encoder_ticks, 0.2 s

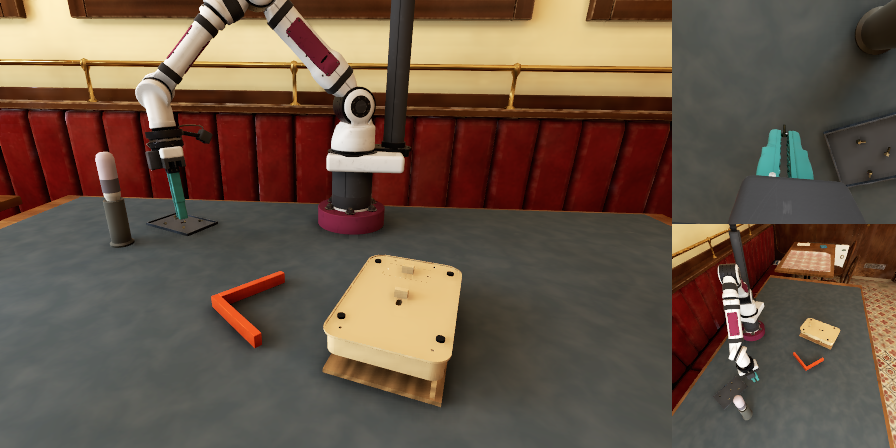R joints 68 38 100 -5 53 -37, 177 -359 75, 8 11 -99, -77 -62 -13, 6. Camera 898 12 334, -93 -5 -35, -6 100 1
2817,2484,3191,1986,2655,1622,6

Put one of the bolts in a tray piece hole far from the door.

2766,2494,3150,2033,2719,1677,0
